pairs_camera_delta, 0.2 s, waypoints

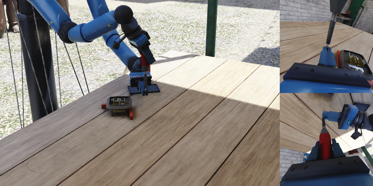R 38 -143 1628, 45 71 54, -44 -35 83, 38. L 22 -6 1690, 20 58 -79, -98 10 -18, 3. Base. Camera 740, -2 -92 -39

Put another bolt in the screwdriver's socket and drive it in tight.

R: position x=+0 y=+7 z=+3 rotation rx=+0.0 ry=+0.0 rz=+0.1 grip=-10 | L: position x=+0 y=+0 z=+0 grip=-3 | base forward=+0 left=+0 turn_left=+0.0
